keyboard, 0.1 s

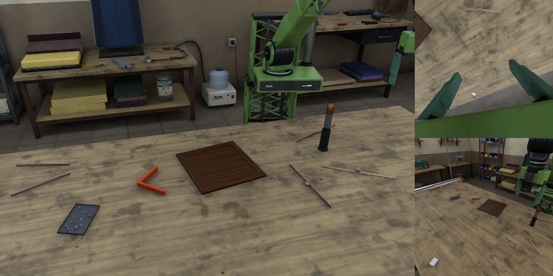R 607 373 985, 0 100 0, 100 0 1, 104. Base. Camera 874, 0 50 87, 100 1 0

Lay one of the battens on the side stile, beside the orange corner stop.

B 6 -18 -3.1
